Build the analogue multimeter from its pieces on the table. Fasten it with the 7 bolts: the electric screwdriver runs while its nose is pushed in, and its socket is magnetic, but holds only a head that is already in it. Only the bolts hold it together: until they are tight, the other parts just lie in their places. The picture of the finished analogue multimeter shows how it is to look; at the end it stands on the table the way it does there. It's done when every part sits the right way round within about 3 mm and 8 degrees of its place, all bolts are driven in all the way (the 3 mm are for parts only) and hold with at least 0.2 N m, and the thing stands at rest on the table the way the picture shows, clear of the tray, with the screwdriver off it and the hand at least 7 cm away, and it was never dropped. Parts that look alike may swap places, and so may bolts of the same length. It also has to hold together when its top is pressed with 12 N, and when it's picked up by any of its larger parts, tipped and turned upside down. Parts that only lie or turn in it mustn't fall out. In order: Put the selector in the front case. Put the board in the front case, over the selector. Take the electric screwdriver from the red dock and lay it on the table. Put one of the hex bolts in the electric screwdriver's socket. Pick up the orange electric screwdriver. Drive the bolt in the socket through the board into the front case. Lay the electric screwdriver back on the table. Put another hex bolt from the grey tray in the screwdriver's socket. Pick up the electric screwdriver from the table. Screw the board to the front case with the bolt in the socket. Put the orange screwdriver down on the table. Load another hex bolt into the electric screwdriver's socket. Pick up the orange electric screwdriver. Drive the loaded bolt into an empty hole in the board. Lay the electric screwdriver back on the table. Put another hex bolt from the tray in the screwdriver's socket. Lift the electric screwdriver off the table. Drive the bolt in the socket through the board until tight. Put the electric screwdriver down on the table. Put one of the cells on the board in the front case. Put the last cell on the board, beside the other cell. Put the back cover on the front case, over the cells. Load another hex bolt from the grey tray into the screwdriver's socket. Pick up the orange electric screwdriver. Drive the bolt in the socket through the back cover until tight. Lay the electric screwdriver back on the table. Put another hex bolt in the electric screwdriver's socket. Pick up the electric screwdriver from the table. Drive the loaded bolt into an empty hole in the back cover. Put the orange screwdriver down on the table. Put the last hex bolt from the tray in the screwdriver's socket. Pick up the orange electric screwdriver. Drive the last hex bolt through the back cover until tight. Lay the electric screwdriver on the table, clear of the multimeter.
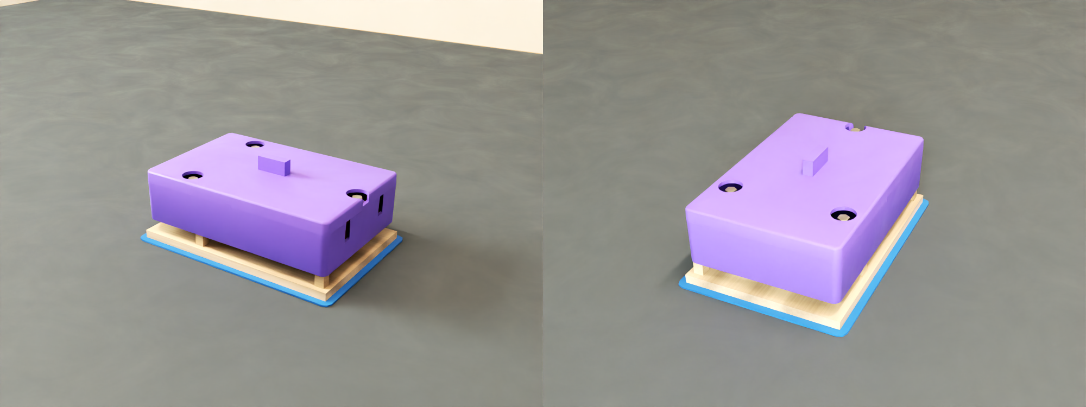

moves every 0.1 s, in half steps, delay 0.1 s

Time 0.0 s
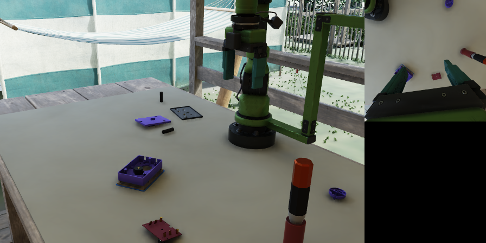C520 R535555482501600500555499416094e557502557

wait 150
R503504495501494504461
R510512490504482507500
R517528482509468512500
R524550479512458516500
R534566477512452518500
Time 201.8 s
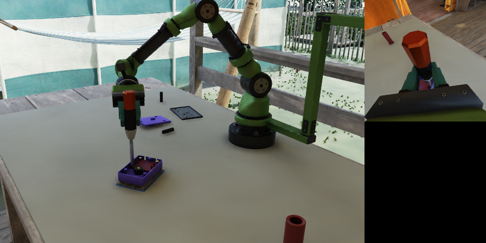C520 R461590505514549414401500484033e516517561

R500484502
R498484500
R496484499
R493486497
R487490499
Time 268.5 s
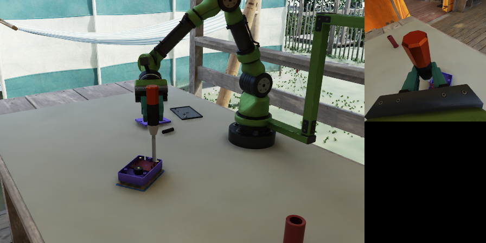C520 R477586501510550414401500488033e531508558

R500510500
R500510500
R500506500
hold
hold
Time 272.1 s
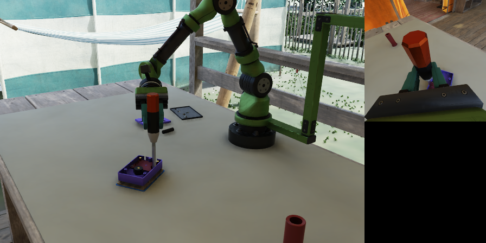C520 R477591501510549413401499489033e528510557

R503502505
R501502506
R499502504
R498502502
hold
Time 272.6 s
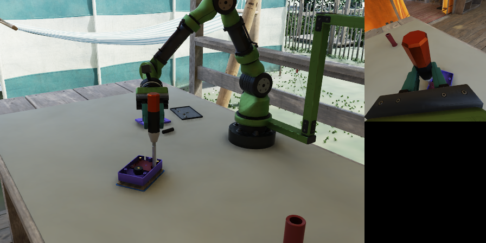C520 R477591501510548413401499489033e528510557

hold
R500502502
hold
hold
hold
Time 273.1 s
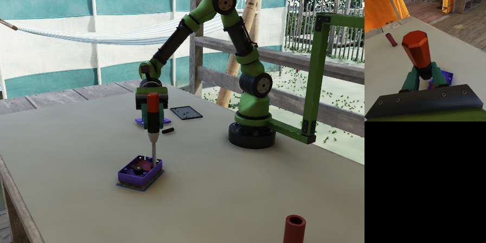C520 R477591501510548413401499489033e528510557

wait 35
R500504502
R500508500
R500510500
R500508502
R500508502
hold
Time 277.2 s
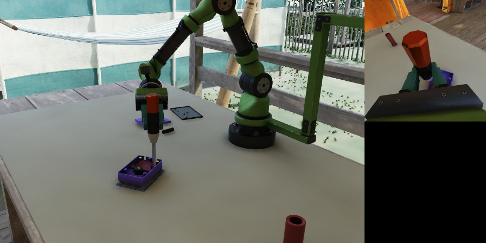C520 R477592501510548413401500489033e527510557

hold
hold
hold
hold
hold
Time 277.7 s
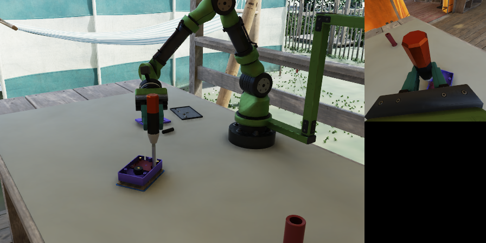C520 R477592501510548413401500489033e527510557

hold
R502508502
hold
hold
hold
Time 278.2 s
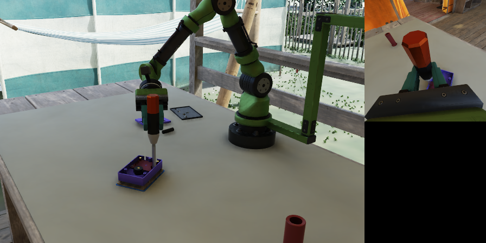C520 R477592501510548413401500489033e527510557

R500508502
hold
hold
R500506500
hold
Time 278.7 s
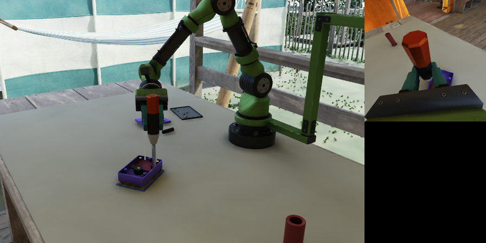C520 R477592501510548413401500489033e527510557

hold
hold
hold
hold
hold
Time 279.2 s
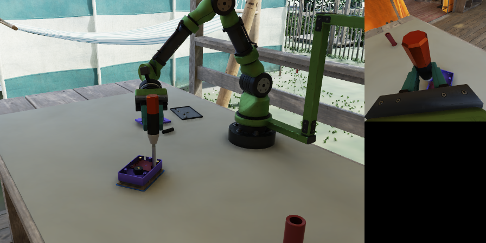C520 R477592501510549413401500489033e527511557

hold
hold
hold
hold
R502506502
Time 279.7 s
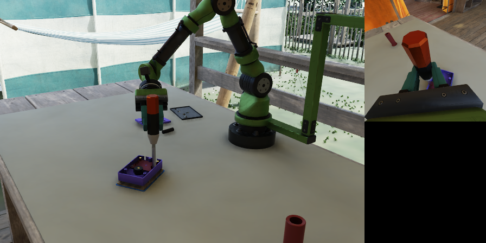C520 R477592501510549413401500489033e527511557

hold
R500506500
R500506500
hold
hold
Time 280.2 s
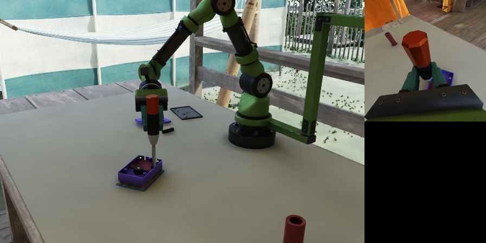C520 R477593501510549413401500488033e527511557

hold
R500506500
hold
R500508500
hold
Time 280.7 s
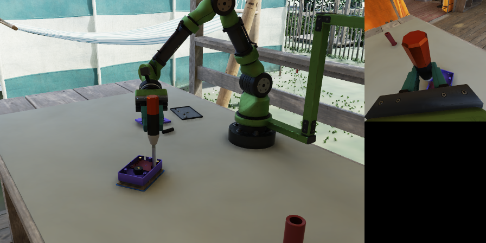C520 R477593500510549413401500488033e527511557

hold
hold
hold
hold
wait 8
R502502500502496500500
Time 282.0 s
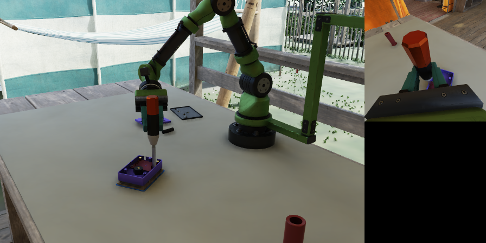C520 R477593501510549413401500488033e527511557

R502500498502494500500
R502500498502494500500
R500498500500494500500
R500496500
R500496498500498500500
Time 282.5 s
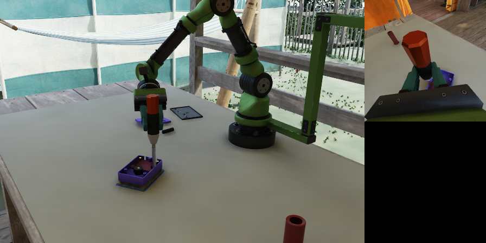C520 R477592500514549414401500484033e526511557

R500494498
R500492500
R500490500
R500488500
R500488500
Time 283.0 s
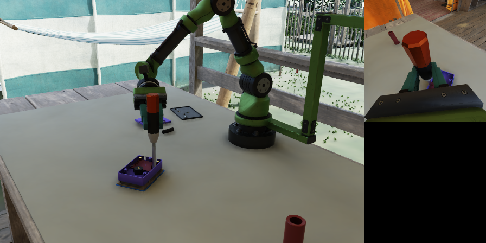C520 R477591500515550414401500483033e527511557

R500488500
R500486500
R500484500
R496484499
R494486499
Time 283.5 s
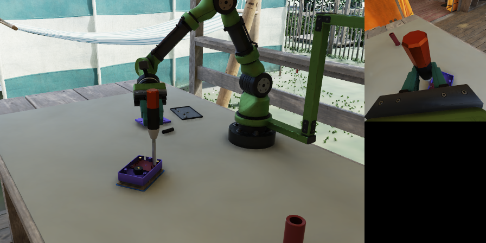C520 R477588500515550414401500483033e528510557

R491488498
R487492499
hold
R496496501
hold
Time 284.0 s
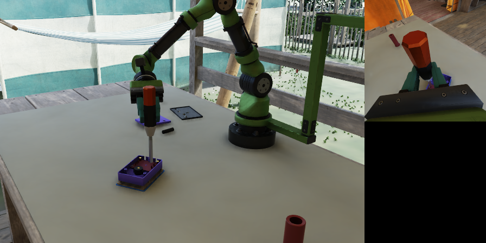C520 R475586500515550414401500483033e528510557

hold
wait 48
R501494504504500497500
R501480516514500491500
R500472529528500486500
R491476537541502481500
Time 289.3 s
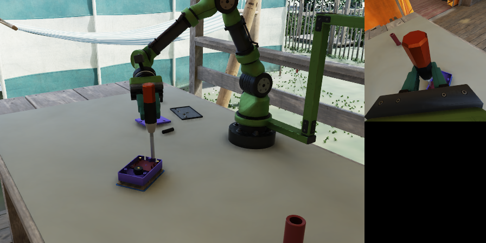C520 R475583502517555418402506483033e529509558

R484490540551504479500
R472510543559506479500
R464528540564508483500
R455544538565512486500
R449558537565514490500
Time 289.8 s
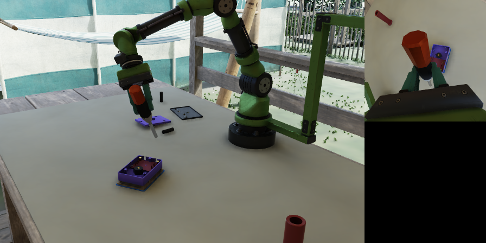C520 R469586513527585455404529498033e528511553

R444570536566516494500
R442580535567516498500
R442588535564516503500
R444590534562518505500
R448588533559518508500
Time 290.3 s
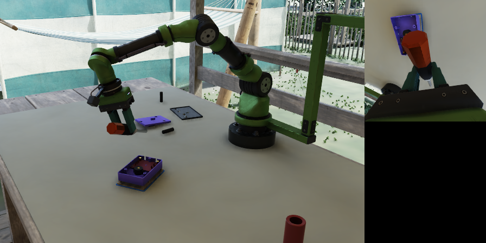C520 R452609523527595514408521533033e511535533

R453584530551514510500
R463576526541512510500
R475562519530510508500
R486544509517504505500
R494528501506502501500
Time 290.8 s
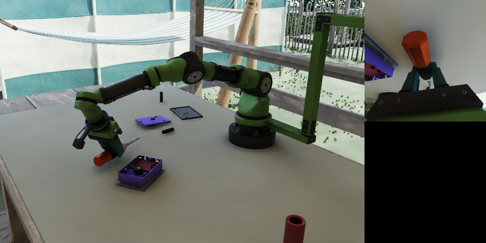C520 R444627529524587543412501547033e503555526

R498516500
R500512500500500500514
R500506500500500500513
hold
hold
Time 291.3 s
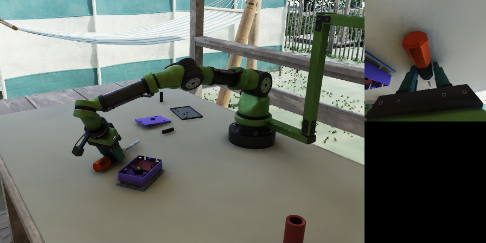C520 R444630529524587544412500547047e502560526

hold
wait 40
R500498500
R500484500
R500466498
R502458498
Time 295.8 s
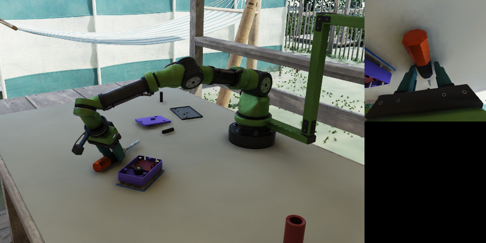C520 R444628529524587544412501547046e502559526

R505458505500500500464
R516464525495508495500
R524468548490516490500
R529476568485524489500
R529482580483528489500
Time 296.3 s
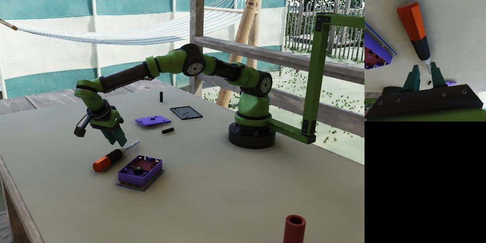C520 R447618536531588537416507554023e504550529

R529488590484530491500
R528490592484530493500
R526492595485528497500
R526494595487526499500
R526496595489526498500
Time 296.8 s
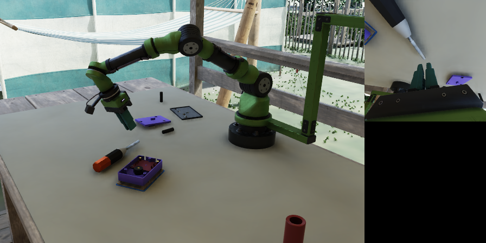C520 R455615560542590513434521572009e503538542

R524496595490526500500
R524496597491524504500
R526498595493524504500
R526500595495522505500
R526502595495522507500
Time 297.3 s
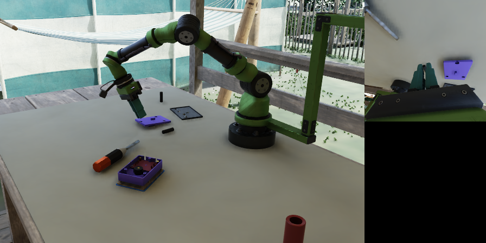C520 R462615586542591495452527583009e502532555

R525504591496522509500
R527506590498520509500
R532508593500518510500
R534510595501518512500
R537512597501518512500
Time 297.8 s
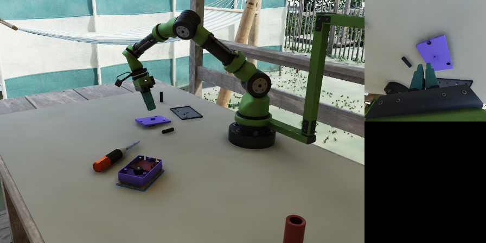C520 R469616611532594486466525591009e501529569

R537512597503516514500
R540514592505514515500
R545516589508514517500
R551518585510512518500
R556518580512510518500
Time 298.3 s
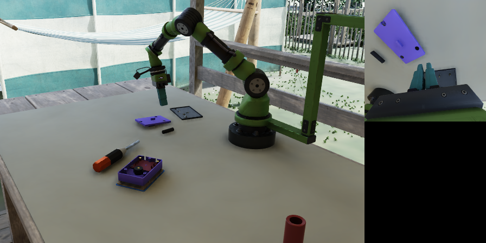C520 R480620636516598486477518596009e503528582

R561522575514506518500
R561526567516502517500
R547526549515500513500
R529526533512498510500
R513516516
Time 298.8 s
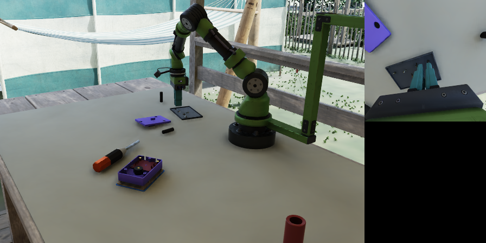C520 R495626653501600498478502598009e508526591

hold
R500500498
hold
hold
R500500500
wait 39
R498504500500504500500
R498508500500510500500
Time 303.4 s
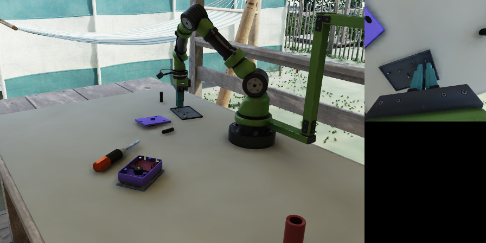C520 R496628655500600500478500597009e508526592

R498510502500510500500
R498510502500508500500
R498510500
R500510500
R500510500
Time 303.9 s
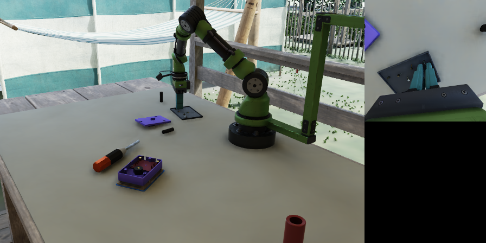C520 R495630655500600500485500599009e506528593

R500510500
hold
R500500500
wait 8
R500500500500500500497
hold
hold
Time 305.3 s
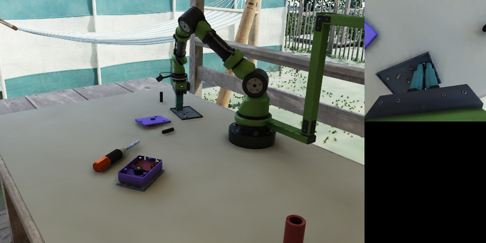C520 R495632655500600500485500599009e506528593

hold
R500500500500502500497
hold
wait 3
R500500500500498500504
hold
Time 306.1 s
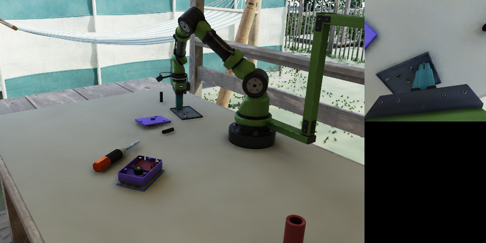C520 R495632655500600500485500599002e506528593

hold
hold
hold
hold
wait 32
R500492500
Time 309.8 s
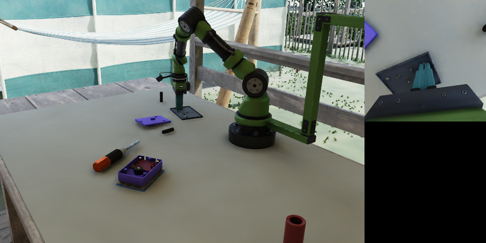C520 R495632655500600500485500599002e506528593

R500478498
R486470491504498501500
R464472483513496501500
R439476474521490502500
R421482465523484503500
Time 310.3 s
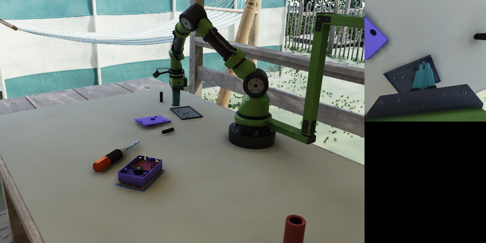C520 R490626652499600506482494598002e507525588

R415486455524480505500
R417488446522476508500
R421488437520472510500
R426486428519472510500
R432484420516472509500
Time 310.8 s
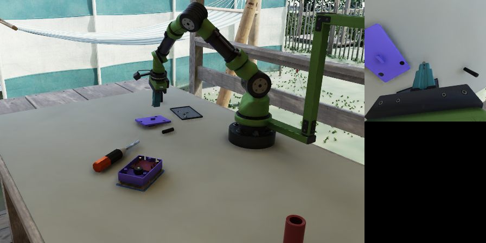C520 R468622638489596525463473589002e507523570

R439482415514472509500
R450484410510472508500
R462490406508472507500
R477496401503474505500
R490502396501476504500
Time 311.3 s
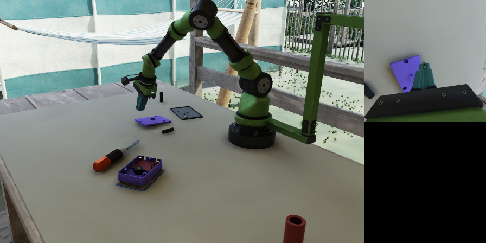C520 R454618611474592530443460572002e516519551

R504510395498478502500
R515518399496480501500
R522522399494480499500
R524522399493480497500
R524524401493480495500
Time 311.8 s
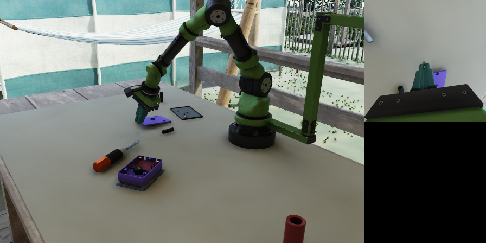C520 R458622586468592523432461562002e524516545

R525526405493482495500
R518526421493486495500
R506526441495490497500
R501520465498494498500
R499508486
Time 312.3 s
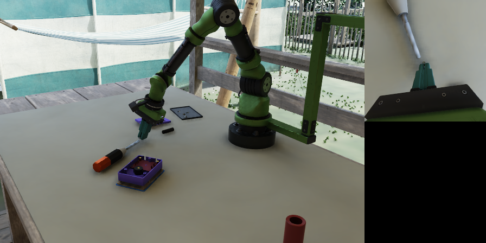C520 R462629565469594514423466554002e528516540

hold
hold
hold
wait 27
R501500496500498500500
R500498492
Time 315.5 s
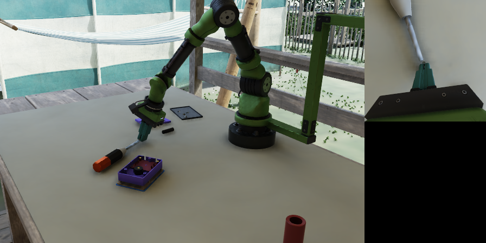C520 R462629565469594514422466553002e528516539

R500496492500498500500
R499498496
R497500496
R497500495
R497500496502500500500
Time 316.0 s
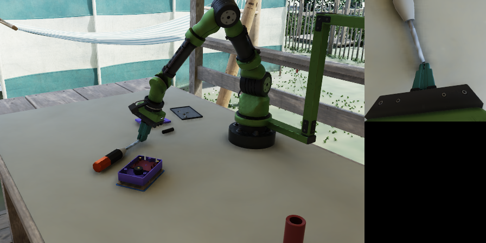C520 R462629563469594513422467552002e529516539

R499500496504500499500
R500500498505500497500
R500500498505500497500
R500502498505500497500
R500502498505500497500
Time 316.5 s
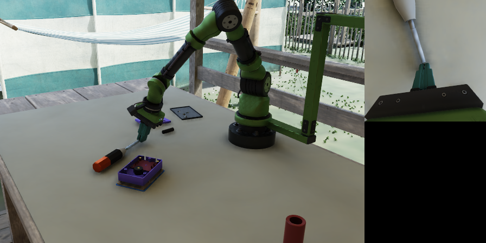C520 R462629563471594517421466551002e529519534

R500502498505498497500
R500502498507500496500
R500502498511500496500
R500498498517500492500
R500496498518500490500
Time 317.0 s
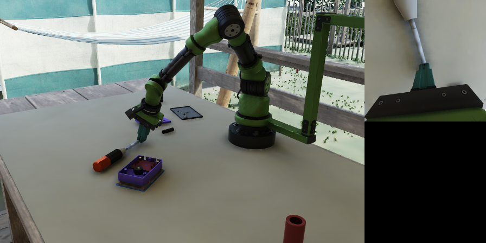C520 R462629563475593526420465548002e530523528

R500494498520500490500
R500496498513498493500
R498498498
R498498498500500500500
hold
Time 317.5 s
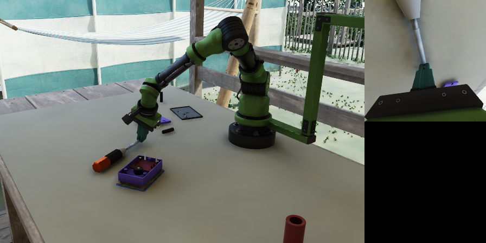C520 R462628562480591536417465544002e532530519

hold
R500500500
hold
R500500500500500498507
R500500498493500487500
R500498498486500474500
R499498496483500469500
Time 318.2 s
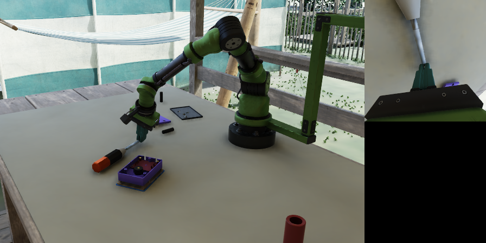C520 R461628562490594532414475545002e528529522

R499498496483500469500
R500500498483500469500
R498502500483500469500
R498500500483500469500
R500500498483500469500
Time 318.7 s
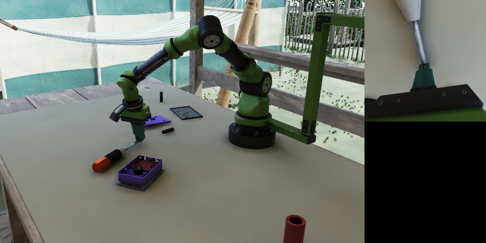C520 R461628562518597517412508546002e514531532

R500500498483500469500
R500500498483500469500
R500502498481500469500
R500502498483502469500
R498502498483502469500
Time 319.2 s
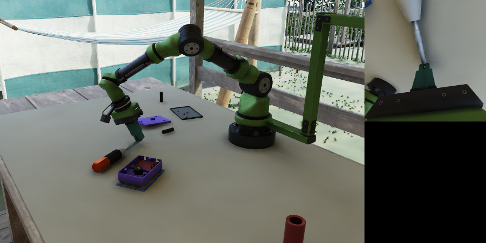C520 R461628561543590504418538543002e504538541

R499502496483500469500
R499500496483500469500
R500500498483500469500
R500500498483500467500
R500500498484500471500
